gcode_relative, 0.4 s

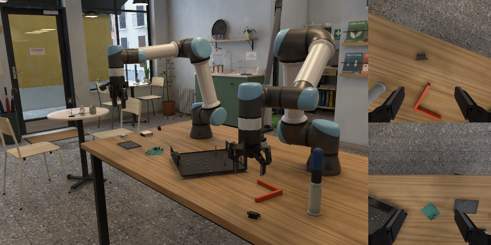R 673 -354 300, 0 0 -100, 0 -100 0, 85. L 607 436 155, 0 0 -100, 33 -94 0, 85. Camera 1423 1109 567, -61 -76 -22, -78 63 -3

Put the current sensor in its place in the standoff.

T1 G91 G1 X0.0 Y-0.1 Z0.0
T2 G91 G1 X14.8 Y30.2 Z-46.9 A0.0 B-0.2 C2.7 S85.4
